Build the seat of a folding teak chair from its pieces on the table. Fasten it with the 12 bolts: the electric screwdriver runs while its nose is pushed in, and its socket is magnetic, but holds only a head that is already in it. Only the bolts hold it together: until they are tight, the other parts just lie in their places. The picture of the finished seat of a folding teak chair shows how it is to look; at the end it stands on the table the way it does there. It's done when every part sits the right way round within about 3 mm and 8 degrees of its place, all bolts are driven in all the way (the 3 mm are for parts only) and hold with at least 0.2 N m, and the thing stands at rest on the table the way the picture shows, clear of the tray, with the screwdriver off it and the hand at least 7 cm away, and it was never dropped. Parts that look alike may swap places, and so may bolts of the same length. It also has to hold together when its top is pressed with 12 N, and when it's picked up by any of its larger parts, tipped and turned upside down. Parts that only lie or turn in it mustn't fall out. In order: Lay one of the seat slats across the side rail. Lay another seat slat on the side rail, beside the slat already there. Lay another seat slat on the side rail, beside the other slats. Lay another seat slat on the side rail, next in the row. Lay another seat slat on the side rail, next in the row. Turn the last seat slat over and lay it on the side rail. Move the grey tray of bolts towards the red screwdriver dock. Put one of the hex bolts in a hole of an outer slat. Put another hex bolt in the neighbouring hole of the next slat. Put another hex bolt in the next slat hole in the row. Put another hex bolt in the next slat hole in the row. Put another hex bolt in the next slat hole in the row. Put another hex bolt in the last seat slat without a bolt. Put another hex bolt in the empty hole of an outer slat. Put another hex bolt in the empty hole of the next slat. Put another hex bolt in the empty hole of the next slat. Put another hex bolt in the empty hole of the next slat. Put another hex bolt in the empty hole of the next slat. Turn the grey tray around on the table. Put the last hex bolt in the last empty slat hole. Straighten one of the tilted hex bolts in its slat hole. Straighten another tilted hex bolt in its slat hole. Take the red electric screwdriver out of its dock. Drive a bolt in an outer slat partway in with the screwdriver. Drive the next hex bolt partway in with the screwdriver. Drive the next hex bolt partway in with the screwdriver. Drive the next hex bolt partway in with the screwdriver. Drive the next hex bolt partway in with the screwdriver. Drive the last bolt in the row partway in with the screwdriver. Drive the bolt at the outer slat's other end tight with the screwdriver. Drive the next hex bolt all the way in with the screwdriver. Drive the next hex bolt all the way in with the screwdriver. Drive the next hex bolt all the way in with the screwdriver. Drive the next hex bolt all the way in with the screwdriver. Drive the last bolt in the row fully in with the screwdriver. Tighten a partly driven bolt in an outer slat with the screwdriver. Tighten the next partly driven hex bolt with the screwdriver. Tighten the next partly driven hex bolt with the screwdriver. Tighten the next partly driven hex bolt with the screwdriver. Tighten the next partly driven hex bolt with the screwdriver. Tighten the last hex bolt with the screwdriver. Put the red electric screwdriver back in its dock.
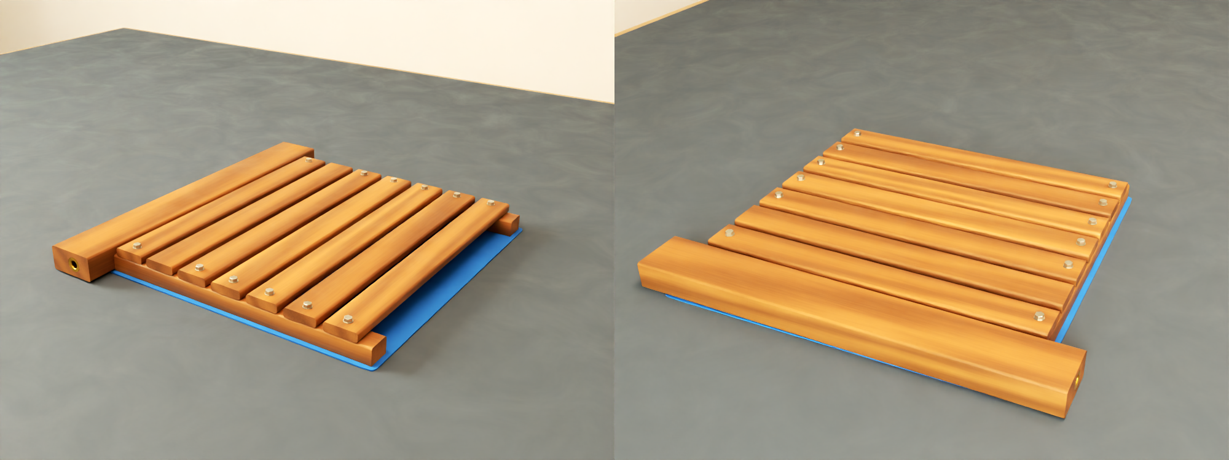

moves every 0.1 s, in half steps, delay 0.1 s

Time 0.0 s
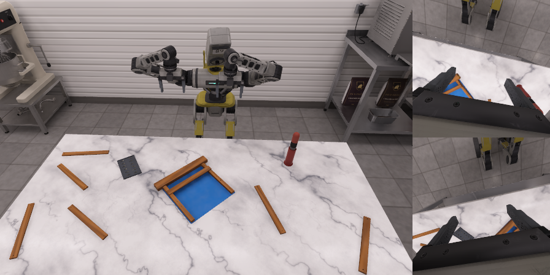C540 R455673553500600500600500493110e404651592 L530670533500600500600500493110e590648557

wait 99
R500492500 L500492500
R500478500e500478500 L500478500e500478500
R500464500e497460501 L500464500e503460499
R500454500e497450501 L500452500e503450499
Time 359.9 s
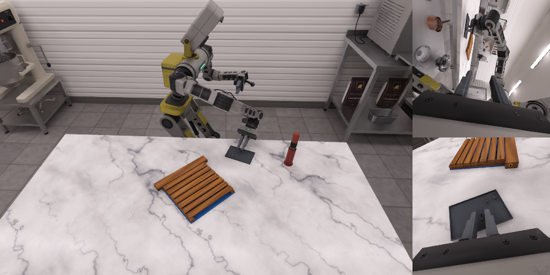C540 R546739505454560435419499558011e521663510 L552709618467499406500400501040e506722701

R498512510500510500500
R498512504
R498510499
R497506497
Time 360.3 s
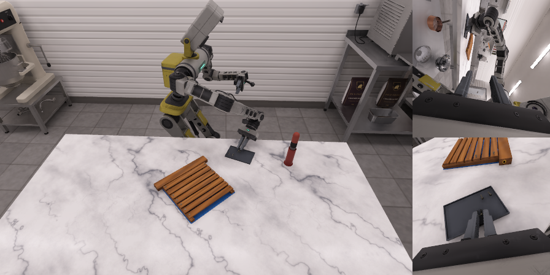C540 R546741507450560438422499563011e522666512 L552709618467499406500400501040e506722701

R494502493
R492500492
R495500491
R498500495
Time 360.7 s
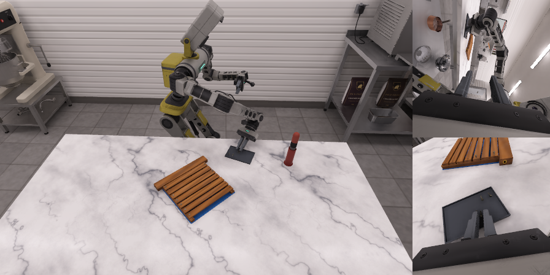C540 R545742505450560438422500562011e522666511 L552709618467499406500400501040e506722701

hold
R500500500500500500489
hold
hold
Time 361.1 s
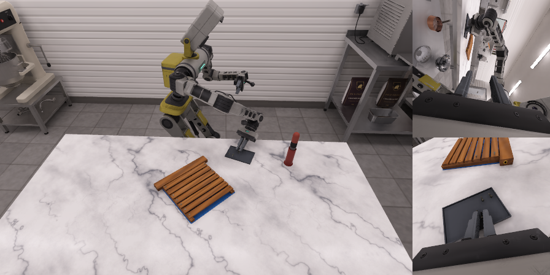C540 R545742505450560438422500562006e521666510 L552709618467499406500400501040e506722701

hold
hold
hold
hold
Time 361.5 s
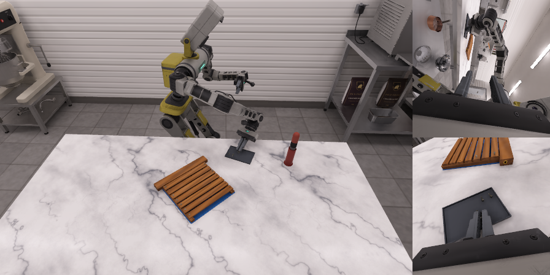C540 R545742505450560438422500562006e521666510 L552709618467499406500400501040e506722701

hold
hold
hold
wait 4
R500486500
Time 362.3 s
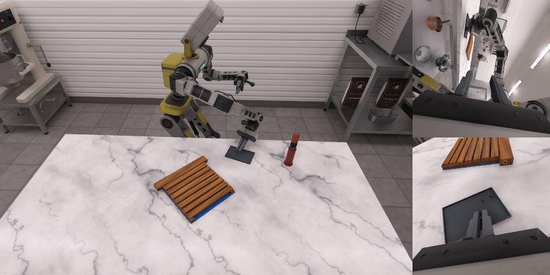C540 R545742505450560438422500562006e521666510 L552709618467499406500400501040e506722701

R499468497
R492456488507504494500
R481454477514508486500
R465468459526514474500
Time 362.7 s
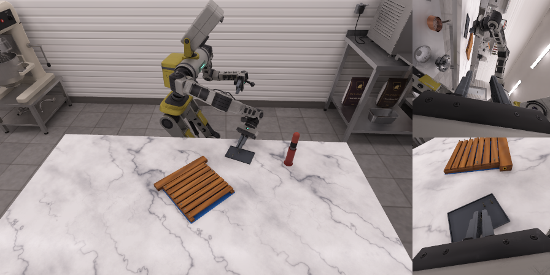C540 R543734503451564441423500564006e519661507 L552709618467499406500400501040e506722701

R452488443536520465500
R446498437543522459500
R447500435543522455500
R448500433539522453500
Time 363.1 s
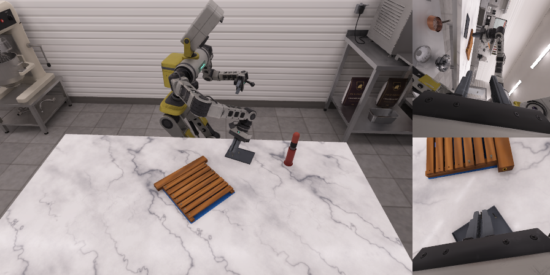C540 R533731491466589469433501574006e494654488 L552709618467499406500400501040e506722701

R449502429537522453500
R450500427535522452500
R451498425531522450500
R453494424530522448500e368534525
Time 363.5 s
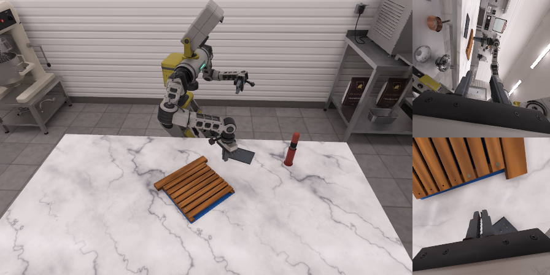C540 R522731476500600499447501585006e457658481 L552709618467499406500400501040e506722701

R453494426529522447500
R456496434524518452500
R465502444519516460500e447522523
R478516465512510477500 Le500498500
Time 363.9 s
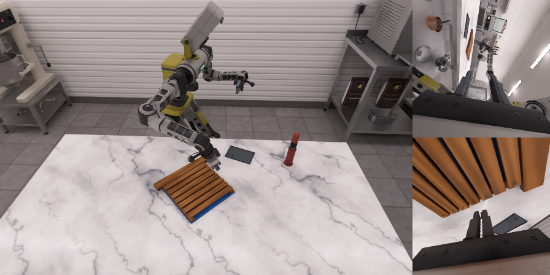C540 R512730460538591515461501592006e432664487 L552709618467499406500400501040e506723701

R488524486504504491500e494508504
R494520498
R498510499500500500500
hold
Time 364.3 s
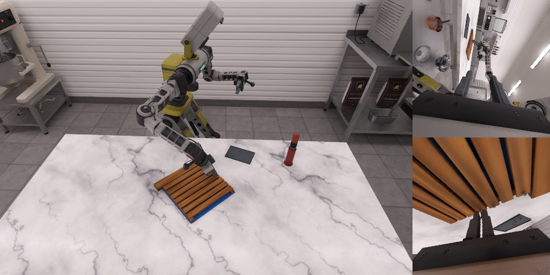C540 R510734457545587517464500593006e429666489 L552709618467499406500400501040e506723701

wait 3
R500502500
R502508501
R502514501
R504512500
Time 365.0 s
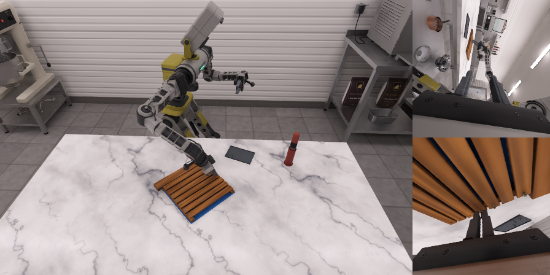C540 R510735457545588517464500593006e430666489 L552709618467499406500400501040e506723701

R506506500
R506502502
hold
R498502499
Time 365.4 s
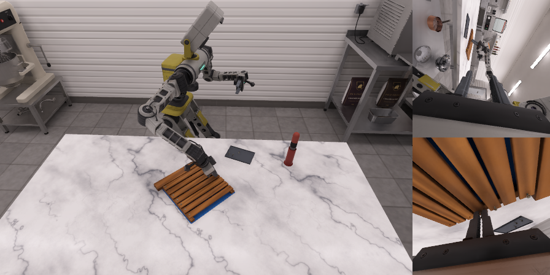C540 R511736457545588517464500593006e431666488 L552709618467499406500400501040e506723701

R496502498
R496502498
hold
hold
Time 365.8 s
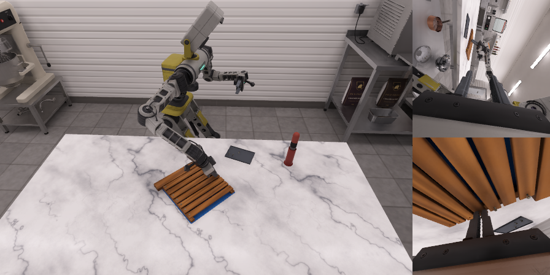C540 R511737457545587517464500593006e431666488 L552709618467499406500400501040e506723701

hold
hold
hold
hold
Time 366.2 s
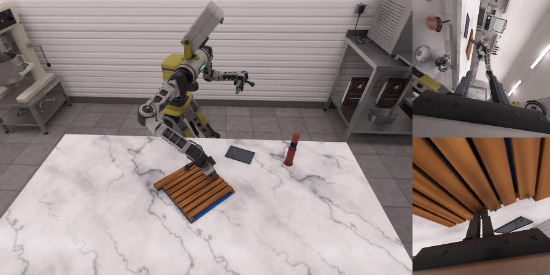C540 R511737457545587517464500593006e431666488 L552709618467499406500400501040e506723701

hold
hold
hold
hold
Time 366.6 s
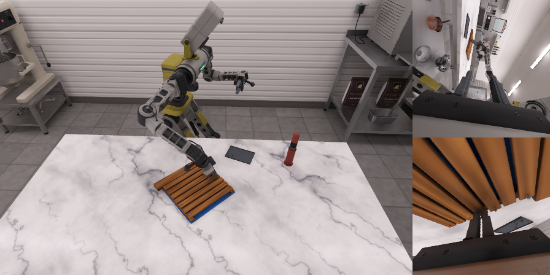C540 R511737457545587517464500593006e431666488 L552709618467499406500400501040e506723701

hold
hold
hold
hold
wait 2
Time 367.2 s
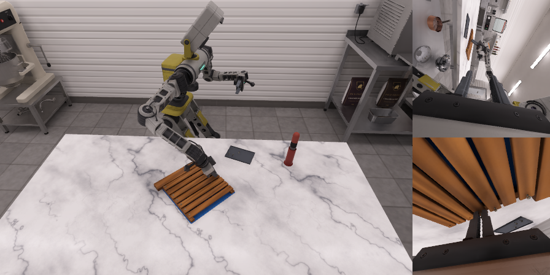C540 R511737457545587517464500593006e431666488 L552709618467499406500400501040e506723701

hold
hold
hold
hold
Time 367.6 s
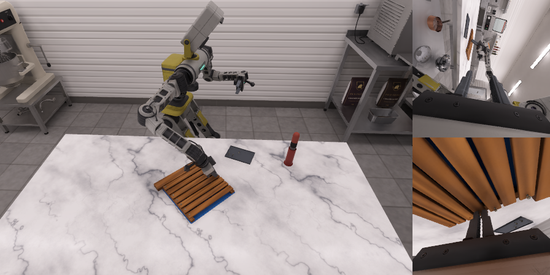C540 R511737457545587517464500593006e431666488 L552709618467499406500400501040e506723701

hold
hold
hold
hold
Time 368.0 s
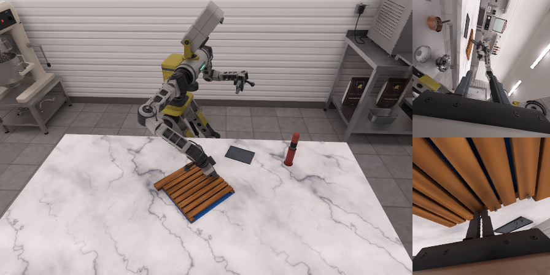C540 R511737457545587517464500593006e431666488 L552709618467499406500400501040e506723701

hold
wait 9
R499500502
hold
hold
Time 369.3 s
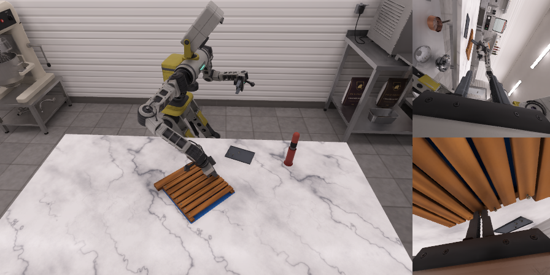C540 R511737457545587517464500593006e431666488 L552709618467499406500400501040e506723701

R500500500500500500515
R500500500500500500507
hold
hold
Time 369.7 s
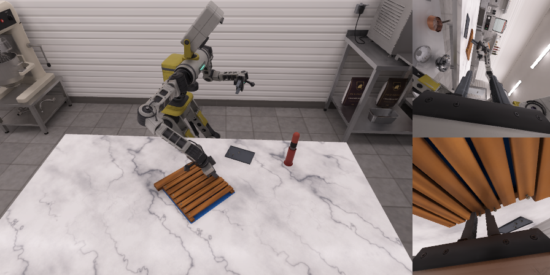C540 R511737457545587517464500593013e430666488 L552709618467499406500400501040e506723701

R499496502
R501480503
R507468509498496506505
R519474532489488521500
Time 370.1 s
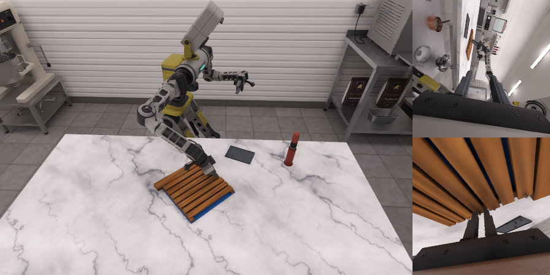C540 R511735458545587517464500593013e430666489 L552709618467499406500400501040e506723701

R533486551480482537507
R540496560476480546500
R542502565472478551500
R543504568469476550500e619468474
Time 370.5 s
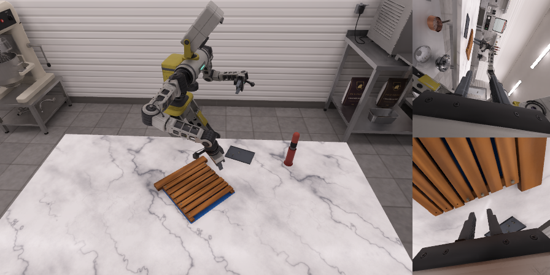C540 R517731467521597510453501588025e439663485 L552709618467499406500400501040e506723701

R548502567467476549500 Le498496499
R549506564466476546500e656468500
R550506562464476546500
R552500558461476542500
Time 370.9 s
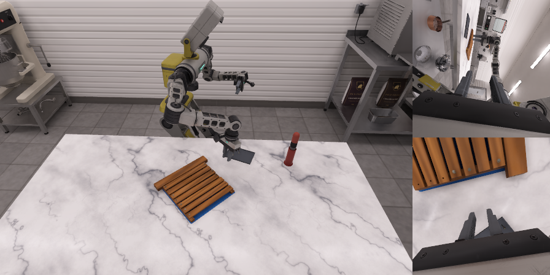C540 R527733482483597485437501578025e468657481 L552710618467499406500400501040e506722701

R551502560459476541500
R553500559457476541500
R552500556459478535500
R543508548467482527500
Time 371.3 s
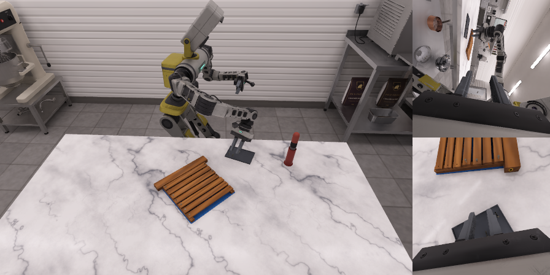C540 R539733495460578451423501564025e504656493 L552709618467499406500400501040e506722701

R529518536477486519500
R512526518489492511500
R504526506
R500516500
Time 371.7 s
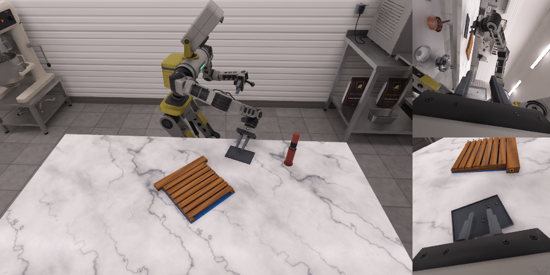C540 R545736502455560434417499556025e519662507 L552709618467499406500400501040e506722701

hold
hold
hold
hold
hold
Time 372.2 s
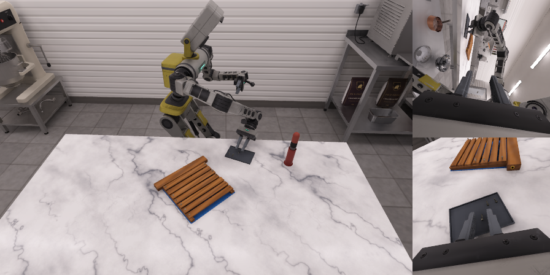C540 R545738502455560434417499556025e520663508 L552709618467499406500400501040e506722701

hold
R500500500500500500486
R501506498
R502514496
R501518498
R500514500
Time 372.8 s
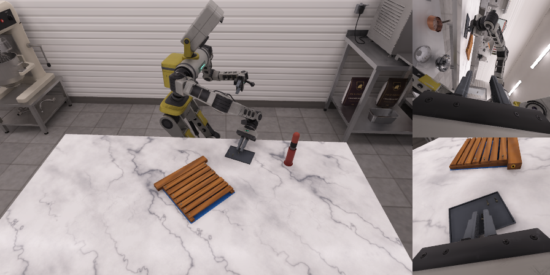C540 R545740502455560434417499556011e520664508 L552709618467499406500400501040e506722701

R500508500
hold
hold
R500500500500500500488
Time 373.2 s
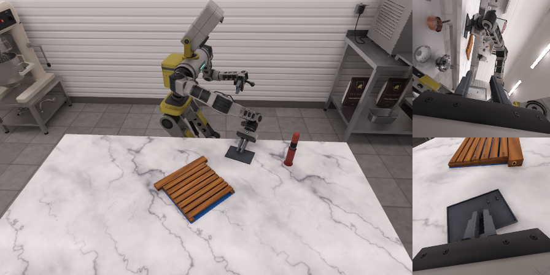C540 R545742502455560434417499556011e520666509 L552709618467499406500400501040e506722701

hold
hold
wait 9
R500498500
R500482500e499482497
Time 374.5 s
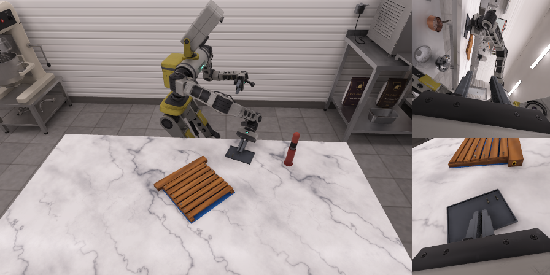C540 R545742502455560434417499556006e520666509 L552709618467499406500400501040e506722701

R499464497501500498500
R491454485508504492500
R478454469519510486500
R465472449532518474500
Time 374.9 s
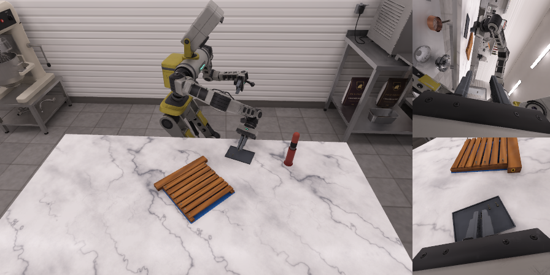C540 R544734500457565438418501557006e517660505 L552709618467499406500400501040e506722701

R458492435541524465500
R454502429544526462500
R454502429543524459500
R455500427540524456500
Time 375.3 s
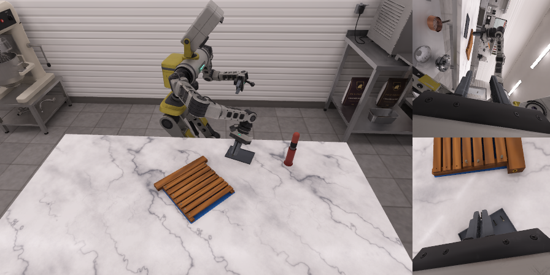C540 R535731486469590468430501571006e492654487 L552709618467499406500400501040e506722701

R455500427539526453500
R455500427535526452500
R458496429533524451500
R461494427532524448500
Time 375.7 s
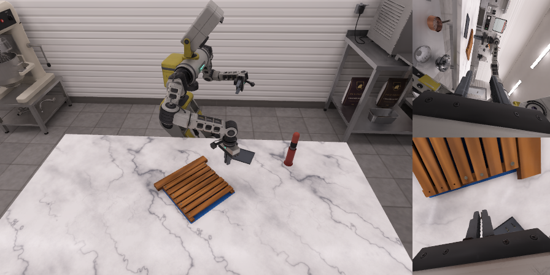C540 R525731470501600499445501584006e458658481 L552709618467499406500400501040e506722701

R464494425528524449500
R467498432523522455500
R475504444520518463500
R484518465511510479500
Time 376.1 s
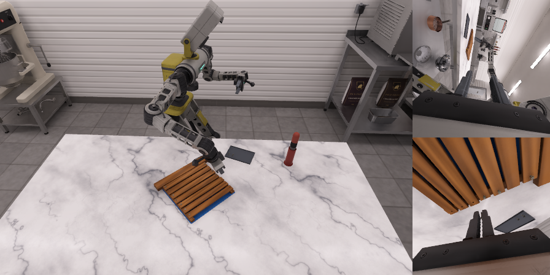C540 R517730454538591516461501592006e439662485 L552709618467499406500400501040e506722701

R493528486503504493500
R499520497
hold
R502500501500500500500
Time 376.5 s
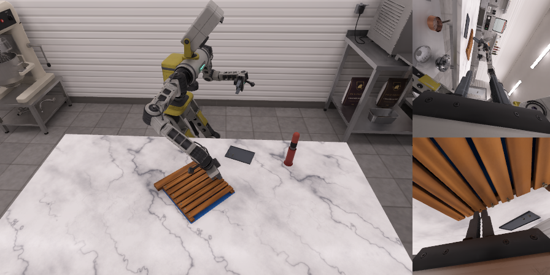C540 R516734451545588517464500593006e438662485 L552709618467499406500400501040e506722701

hold
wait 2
R500502500
R498508499
R501512498
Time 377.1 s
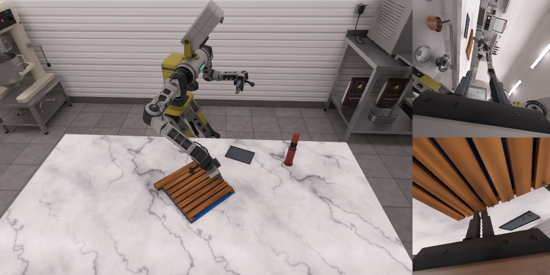C540 R516734451545588517464500593006e439662485 L552709618467499406500400501040e506722701

R504512500
R504508500
R502502501
R500504500
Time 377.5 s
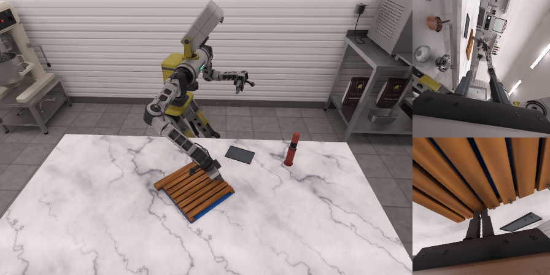C540 R516736451545588517464500593006e440662485 L552709618467499406500400501040e506722701

R498504499
R496506498
hold
hold
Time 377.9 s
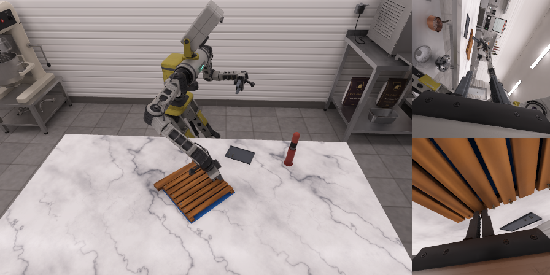C540 R517736451545587517464500593006e440662485 L552709618467499406500400501040e506722701

hold
hold
hold
R496504498
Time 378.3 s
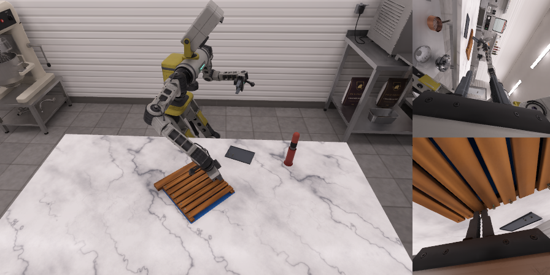C540 R517736451545587517464500593006e440662485 L552709618467499406500400501040e506722701

R496502498
R494502498
hold
hold
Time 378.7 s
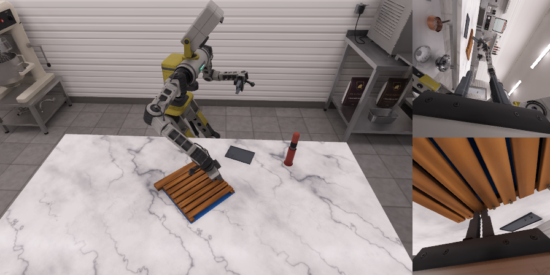C540 R516736451545588517464500593006e440662485 L552709618467499406500400501040e506722701

R501502498
R502502501
R500500504
R499500502
